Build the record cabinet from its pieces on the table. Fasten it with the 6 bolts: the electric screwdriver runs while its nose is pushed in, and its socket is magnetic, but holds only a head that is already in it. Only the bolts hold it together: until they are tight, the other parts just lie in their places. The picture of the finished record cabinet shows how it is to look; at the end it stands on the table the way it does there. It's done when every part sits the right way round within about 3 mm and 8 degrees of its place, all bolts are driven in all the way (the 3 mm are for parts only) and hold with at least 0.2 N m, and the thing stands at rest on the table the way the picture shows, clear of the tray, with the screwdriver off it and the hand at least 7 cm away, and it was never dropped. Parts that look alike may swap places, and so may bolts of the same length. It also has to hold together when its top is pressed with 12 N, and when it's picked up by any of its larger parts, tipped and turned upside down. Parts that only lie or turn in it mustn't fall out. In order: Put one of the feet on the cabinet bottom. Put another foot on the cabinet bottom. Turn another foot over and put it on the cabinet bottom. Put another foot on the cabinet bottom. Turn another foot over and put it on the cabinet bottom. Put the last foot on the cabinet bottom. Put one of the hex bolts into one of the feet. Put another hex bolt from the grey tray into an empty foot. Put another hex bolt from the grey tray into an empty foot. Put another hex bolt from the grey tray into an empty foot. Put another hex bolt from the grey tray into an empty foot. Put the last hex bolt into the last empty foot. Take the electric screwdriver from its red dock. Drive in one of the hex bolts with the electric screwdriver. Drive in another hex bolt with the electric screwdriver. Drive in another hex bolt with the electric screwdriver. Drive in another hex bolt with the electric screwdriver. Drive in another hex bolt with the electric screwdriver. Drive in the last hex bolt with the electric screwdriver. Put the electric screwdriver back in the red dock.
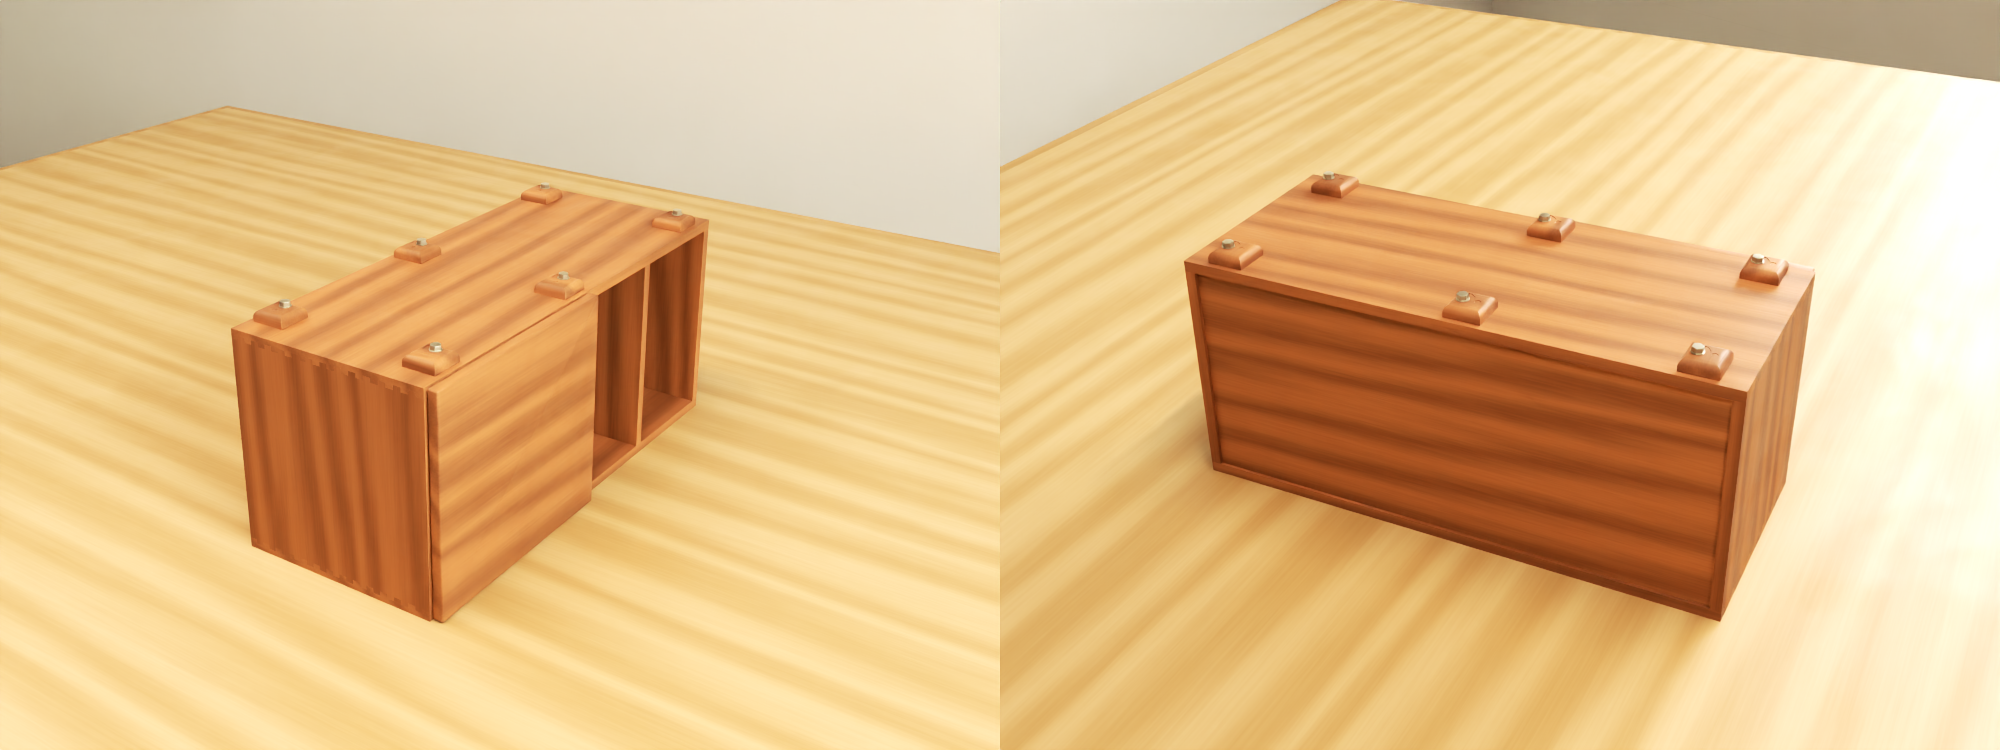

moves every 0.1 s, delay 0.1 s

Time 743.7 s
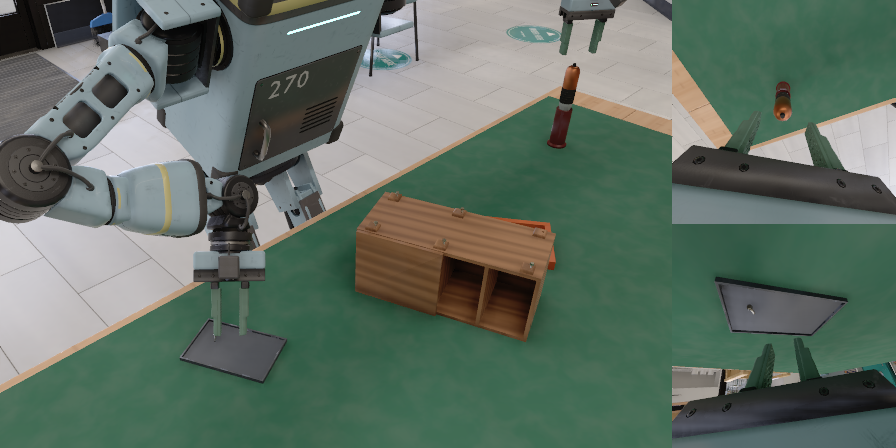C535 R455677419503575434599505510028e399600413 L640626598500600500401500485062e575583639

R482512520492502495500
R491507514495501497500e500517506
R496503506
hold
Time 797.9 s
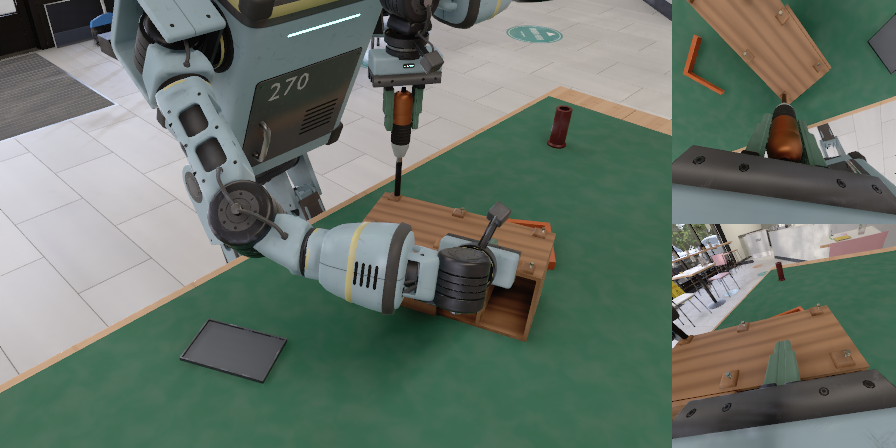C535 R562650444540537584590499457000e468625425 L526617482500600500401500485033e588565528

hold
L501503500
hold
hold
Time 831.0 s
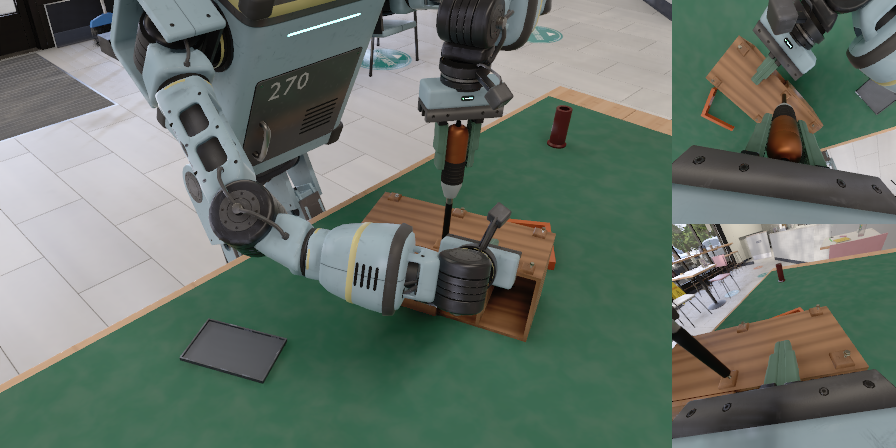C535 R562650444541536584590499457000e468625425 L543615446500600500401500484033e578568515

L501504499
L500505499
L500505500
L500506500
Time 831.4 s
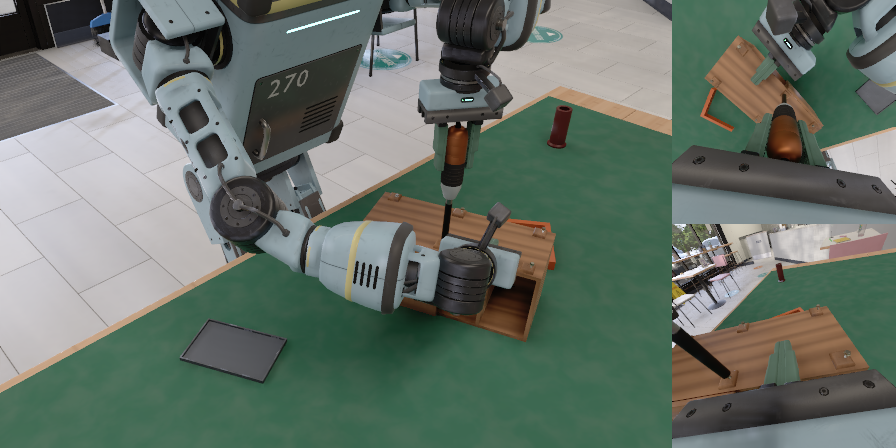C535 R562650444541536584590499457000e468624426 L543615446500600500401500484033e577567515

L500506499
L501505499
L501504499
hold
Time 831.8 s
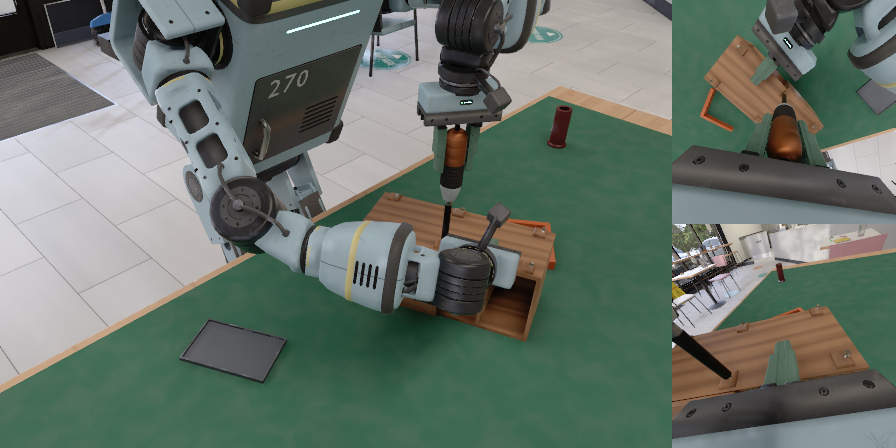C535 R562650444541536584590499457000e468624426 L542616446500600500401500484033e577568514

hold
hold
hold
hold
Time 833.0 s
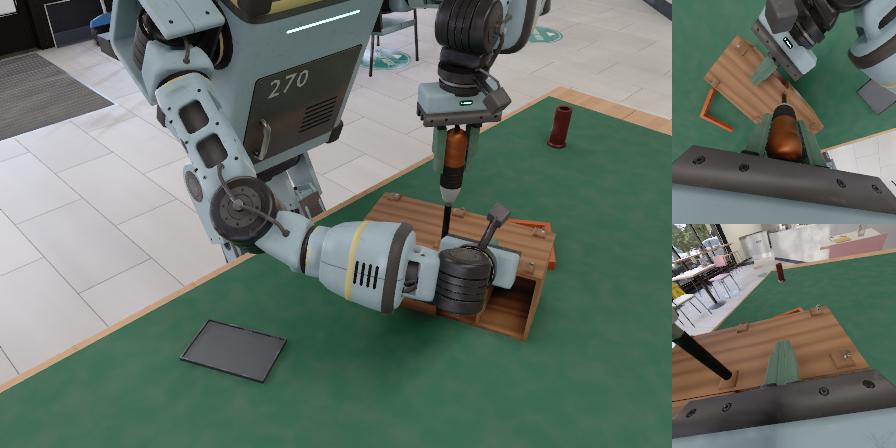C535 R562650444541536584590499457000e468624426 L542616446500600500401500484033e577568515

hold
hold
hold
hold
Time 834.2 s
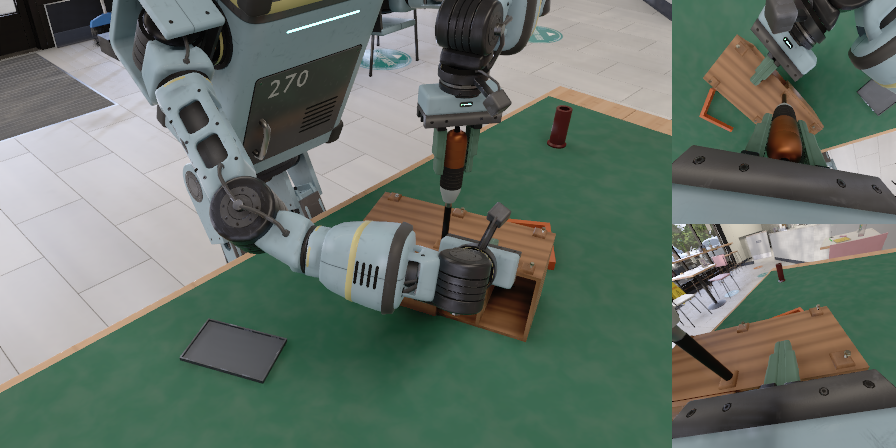C535 R562650444541536584590499457000e468624426 L542617446500600500401500484033e577568514

hold
hold
hold
hold
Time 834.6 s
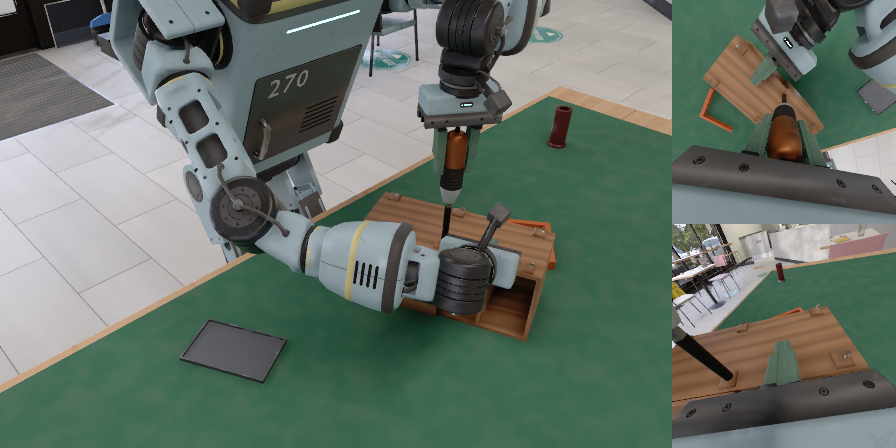C535 R562650444541536584590499457000e468624426 L543617446500600500401500484033e577568514

hold
L501504499
hold
hold
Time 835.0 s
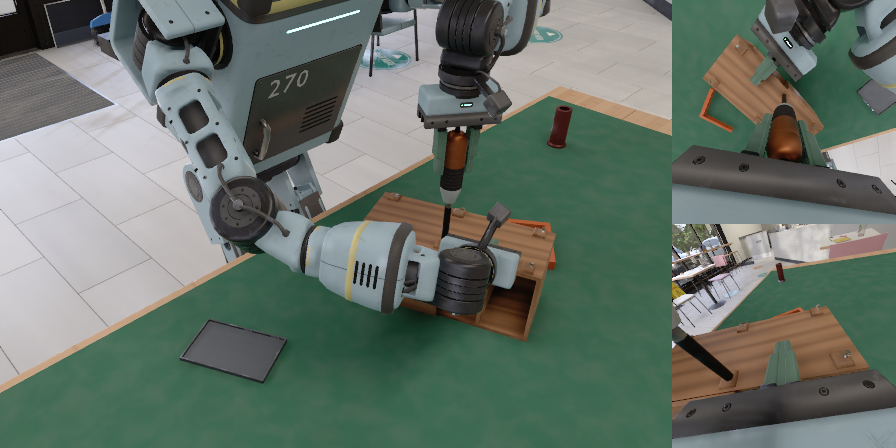C535 R562650444541536584590499457000e468624426 L543617446500600500401500484033e577568514

L501504500
hold
hold
L500504499
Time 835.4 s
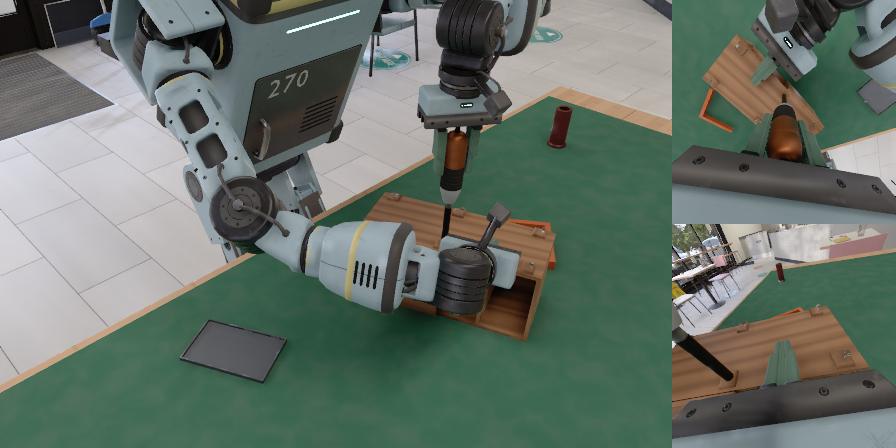C535 R562650444541536584590499457000e468624426 L543617446500600500401500484033e578568515

hold
hold
L501504500
hold
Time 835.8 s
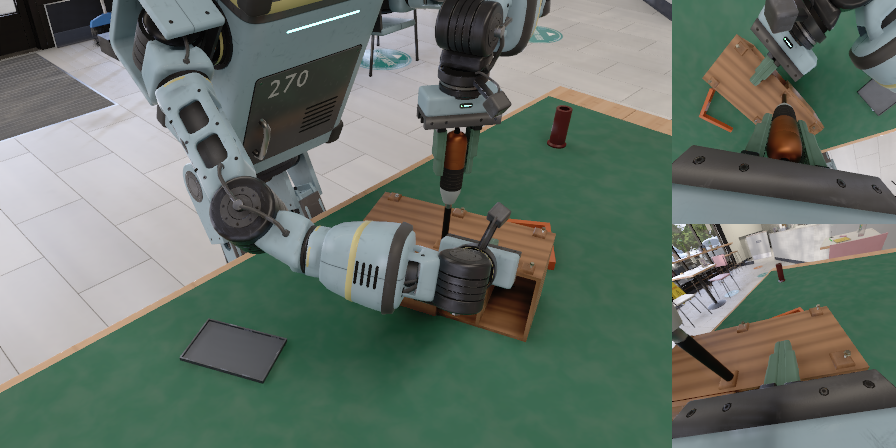C535 R562650444541536584590499457000e468624426 L542617446500600500401500484033e577568514

hold
hold
hold
L501505499
hold
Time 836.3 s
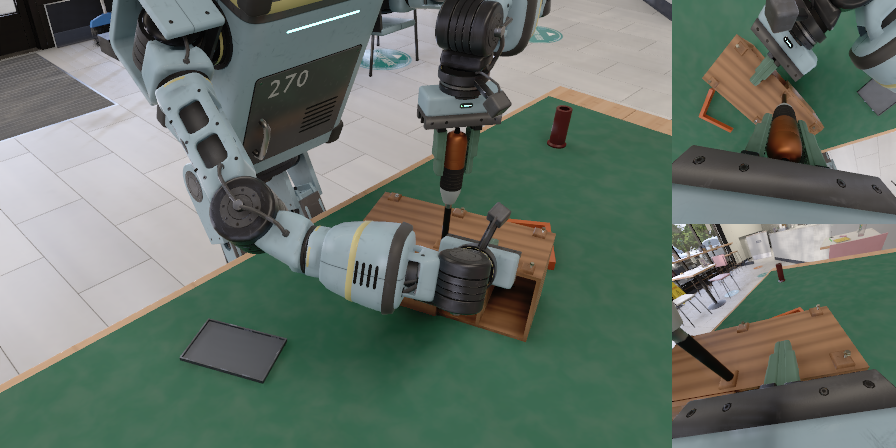C535 R562650444541536584590499457000e468624426 L543617446500600500401500484033e578568515

hold
hold
hold
hold
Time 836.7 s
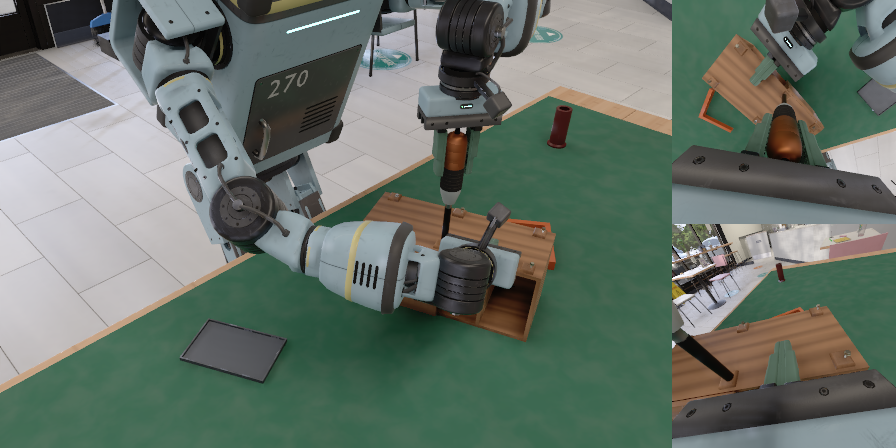C535 R562650444541536584590499457000e468624426 L543617446500600500401500484033e578568514

hold
L501505500
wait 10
L501503499
L501499499
L501491500
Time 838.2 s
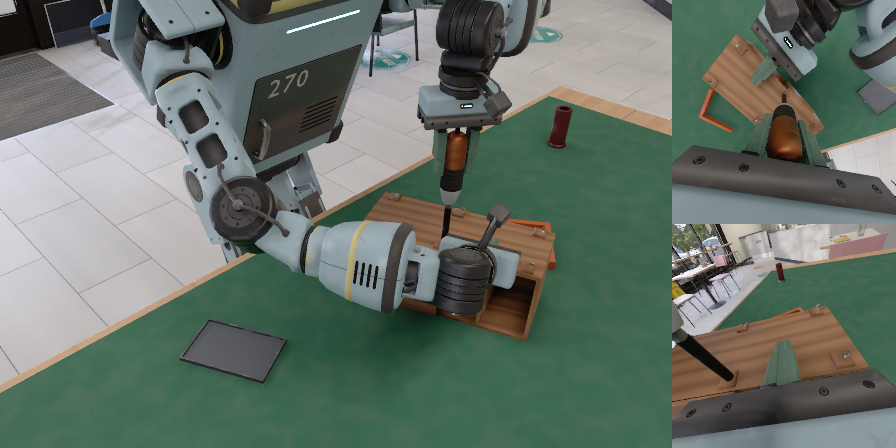C535 R562650444541536584590499457000e468624426 L543617446500600500401500484033e578569515

L501482501
L508479512
L517487530e523492525
L524495541
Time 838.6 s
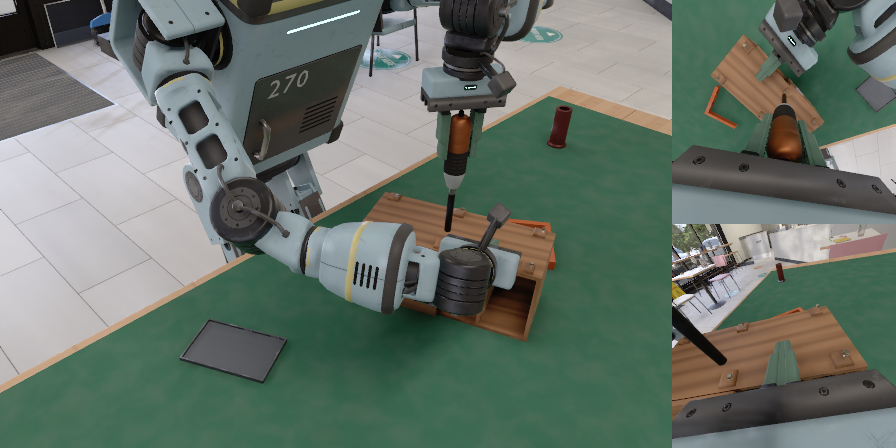C535 R562650444541536584590499457000e468624426 L545611449500600500401500485033e579566516

L525497543
L519499532501500500500
L511507518e511502517
L504508507
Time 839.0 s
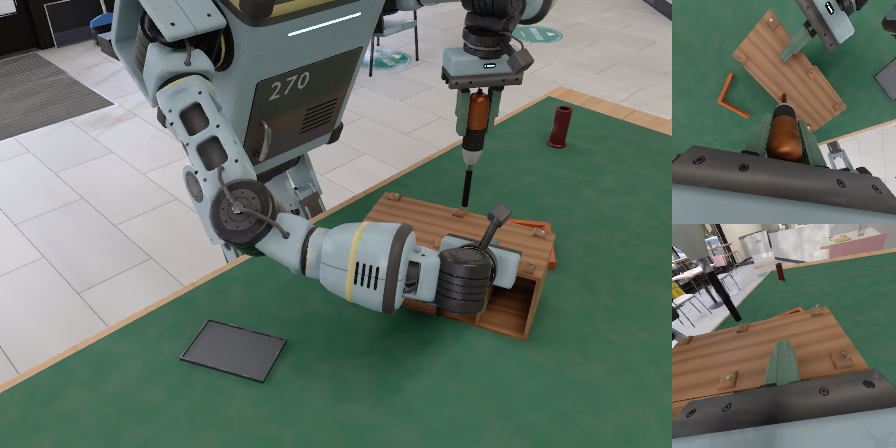C535 R562650444541536584590499457000e468625425 L554611465500600500401500484033e591566531

hold
L500502501
hold
hold
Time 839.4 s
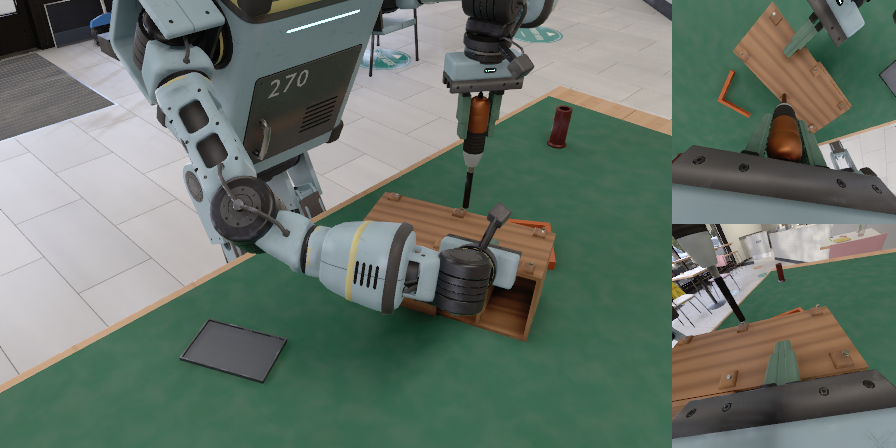C535 R562650444541536584590499457000e468624426 L554612466500600500401500484033e592566533

hold
hold
hold
hold
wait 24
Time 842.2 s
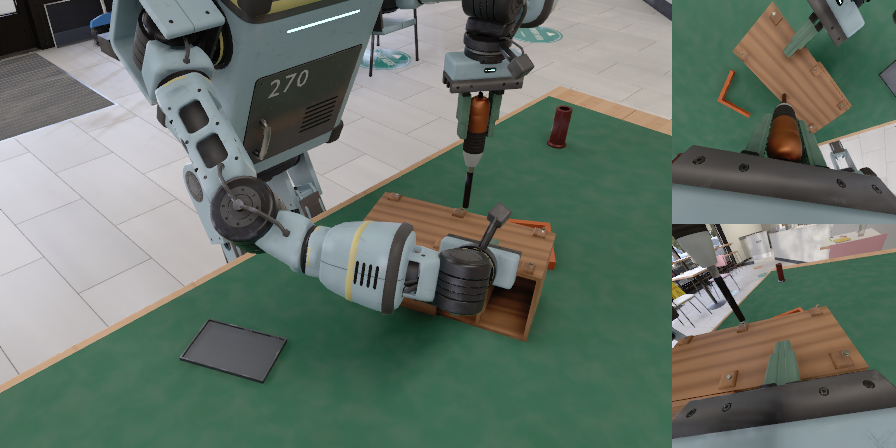C535 R562650444541536584590499457000e468624426 L554612466500600500401500484033e592566533

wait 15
L500500501
L499502504
L499503506
L500502506
L500502503
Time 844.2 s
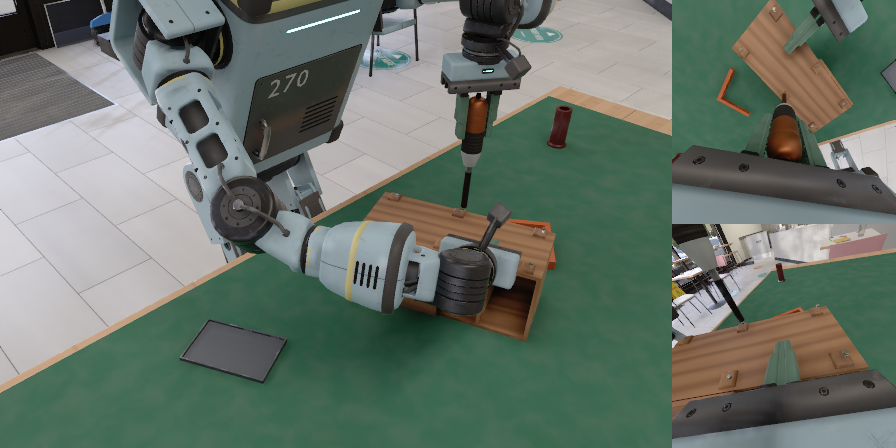C535 R562650444541536584590499457000e468624426 L554613468500600500401500485033e593567534

L500503501
L500503500
L500502500
L500501500
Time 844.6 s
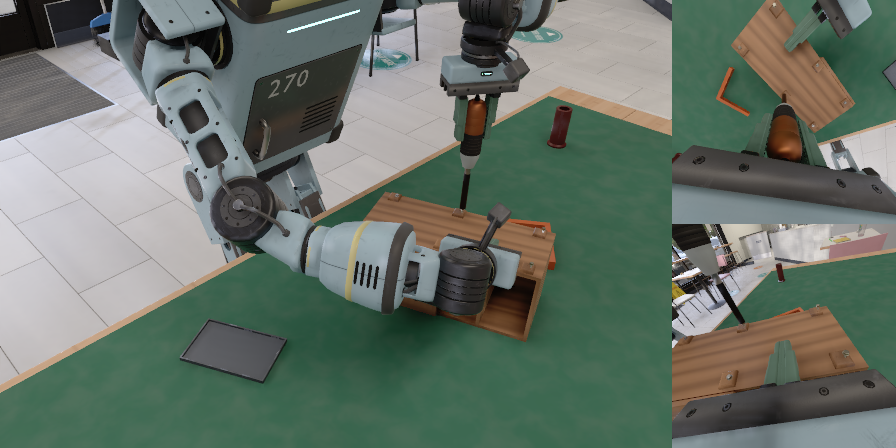C535 R562650444541536584590499457000e468624426 L554615469500600500401500484033e593567534

L500502500
L500502500
L500503499
L501505499
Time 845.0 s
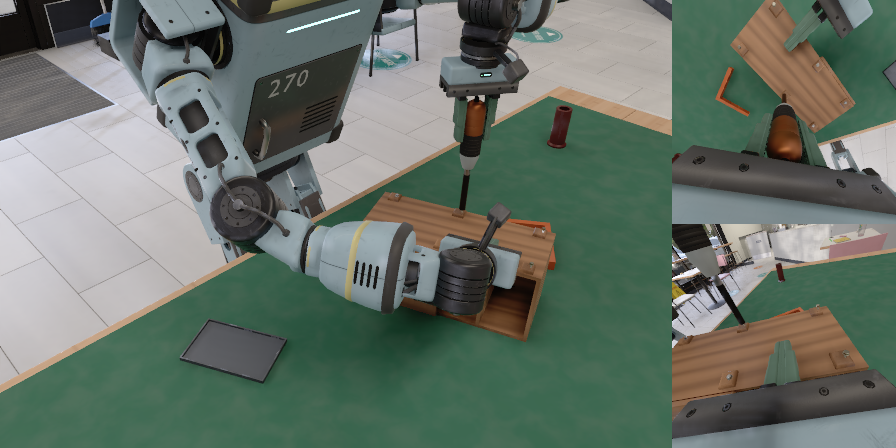C535 R562650444541536584590499457000e468624426 L553615469500600500401500484033e593568534

L501505500
L501505500
hold
hold
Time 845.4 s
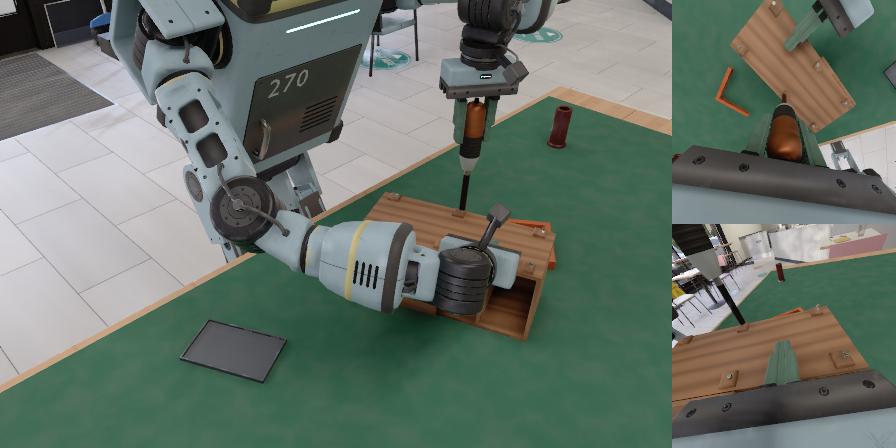C535 R562650444541536584590499457000e468624426 L554616469500600500401500484033e593568534

hold
hold
hold
hold
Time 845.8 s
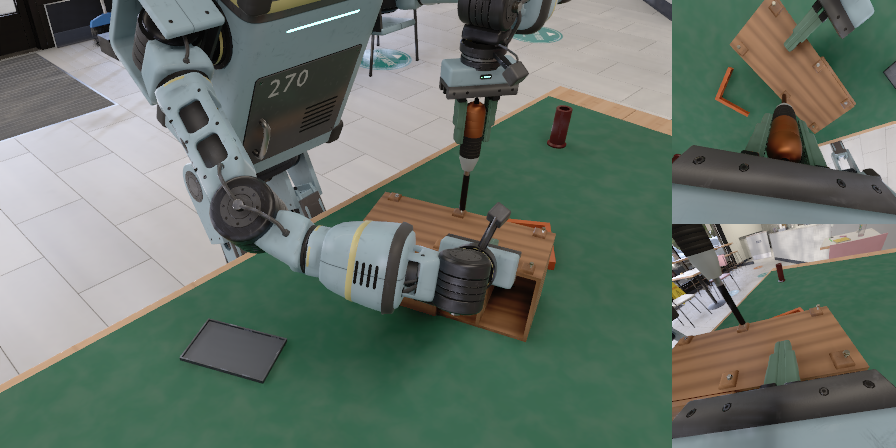C535 R562650444541536584590499457000e468624426 L554616469500600500401500484033e593568534

hold
hold
hold
hold
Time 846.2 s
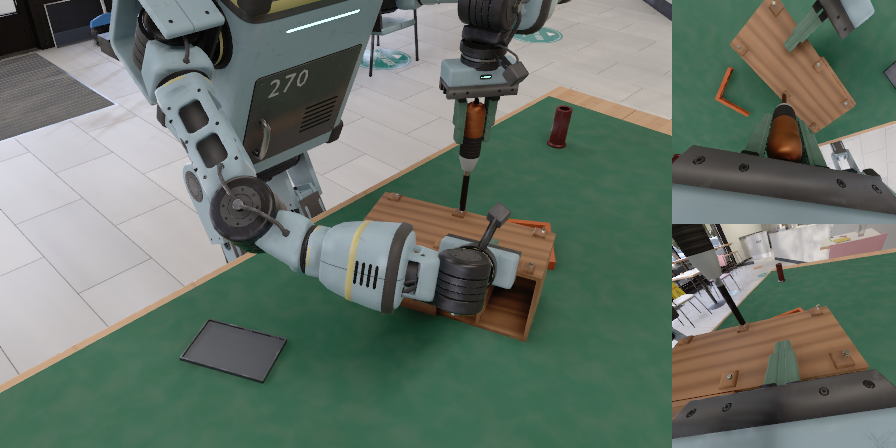C535 R562650444541536584590499457000e468624426 L554616469500600500401500484033e593568534

hold
hold
L500504499
hold
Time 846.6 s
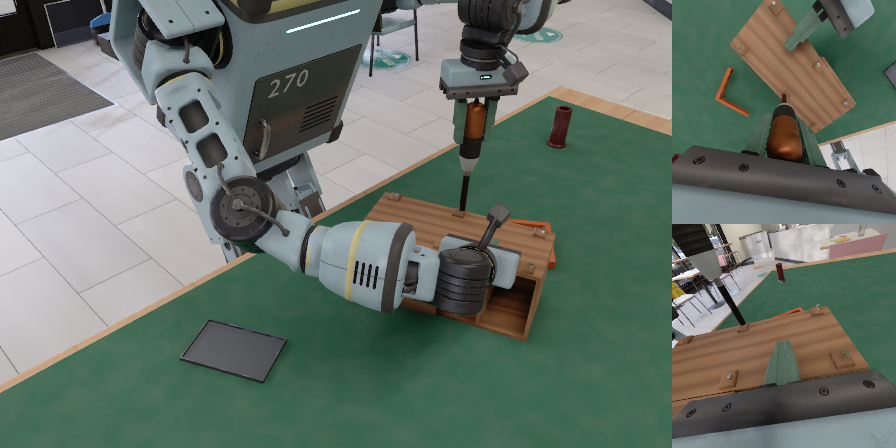C535 R562650444541536584590499457000e468624426 L554616469500600500401500484033e593568534

hold
hold
L501504500
hold
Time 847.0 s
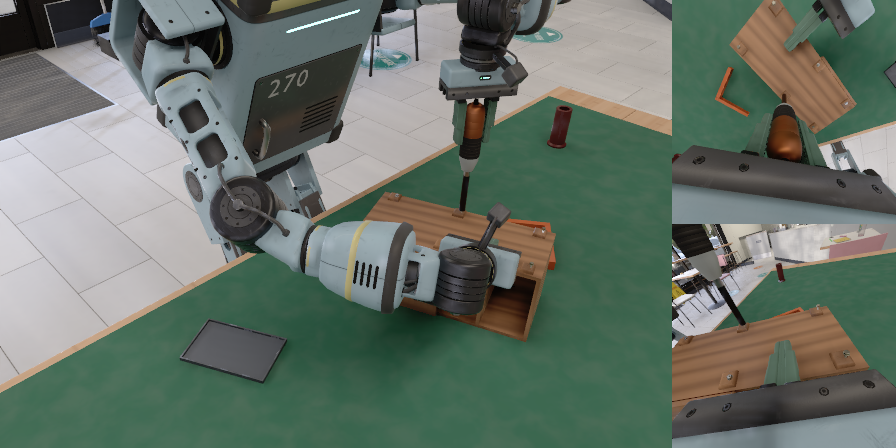C535 R562650444541536584590499457000e468624426 L553616469500600500401500484033e593568534

hold
hold
hold
hold
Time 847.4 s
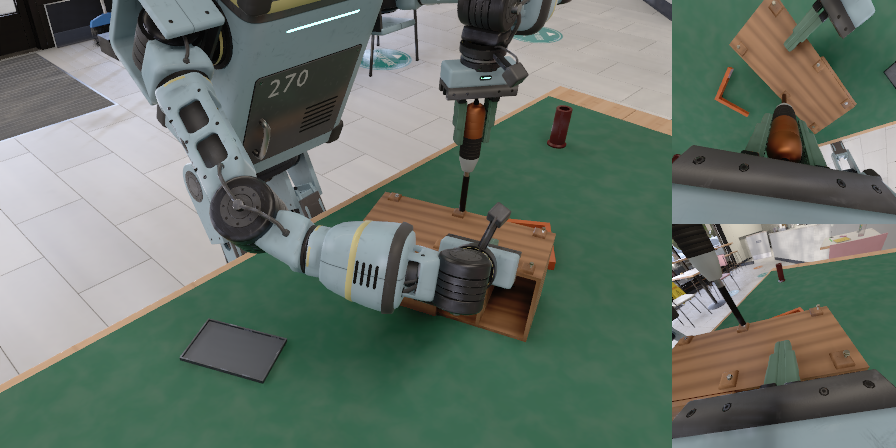C535 R562650444541536584590499457000e468624426 L553616469500600500401500484033e593568534

L500504499
hold
hold
hold
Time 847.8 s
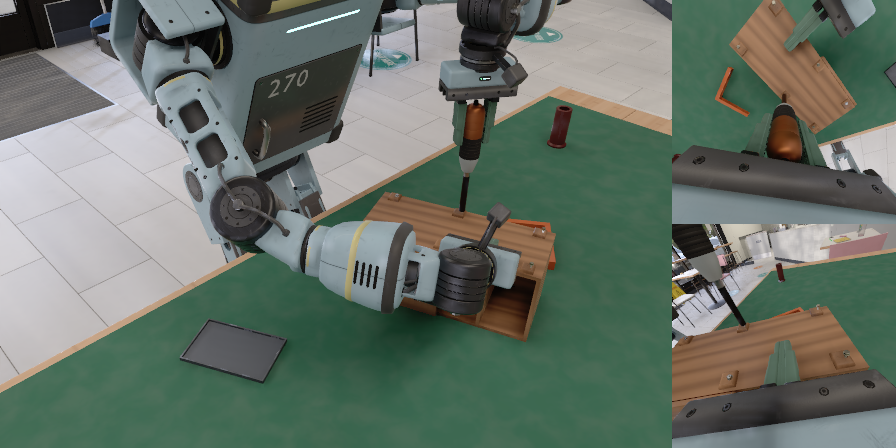C535 R562650444541536584590499457000e468624426 L553617469500600500401500484033e593568534

hold
L501504500
hold
hold
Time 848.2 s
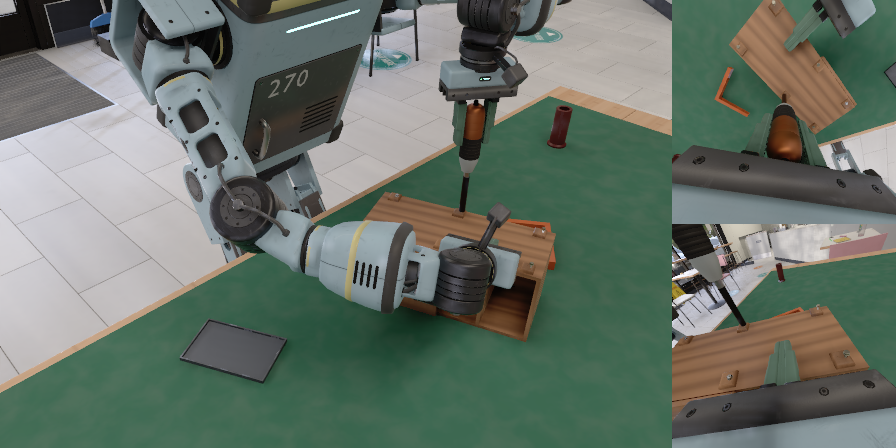C535 R562650444541536584590499457000e468624426 L553617469500600500401500484033e593569534

hold
hold
L500504499
hold
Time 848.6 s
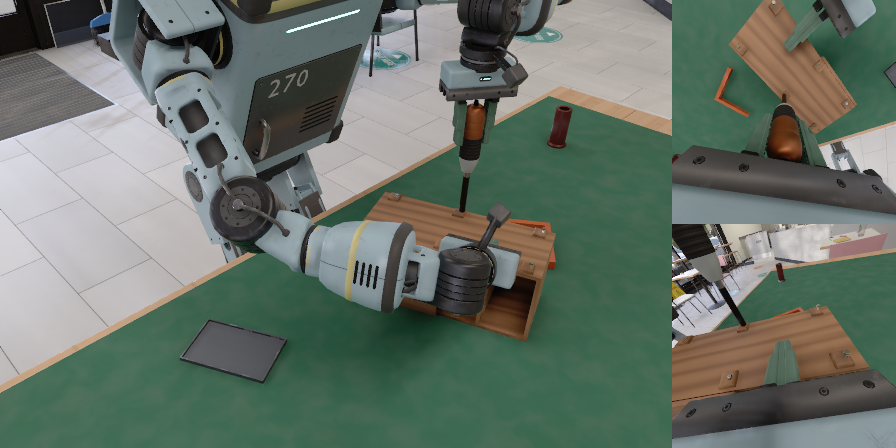C535 R562650444541536584590499457000e468624426 L553617469500600500401500484033e593569534

hold
L501504500
hold
hold
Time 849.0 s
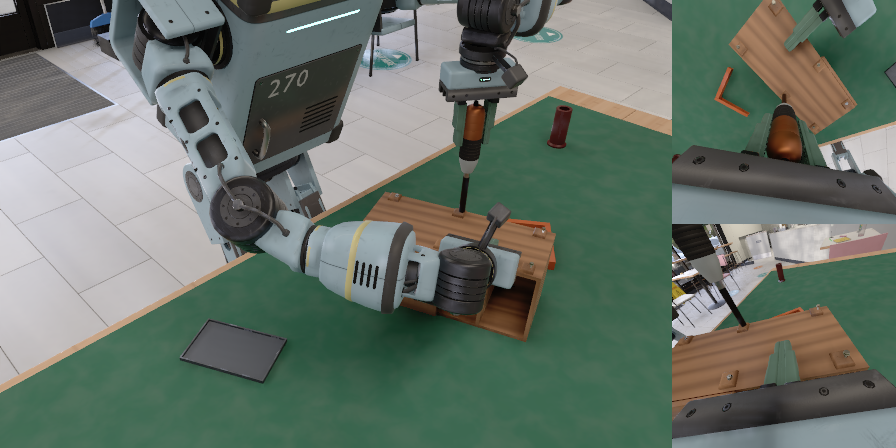C535 R562650444541536584590499457000e468624426 L553617469500600500401500484033e593569534

L500504499
hold
hold
hold
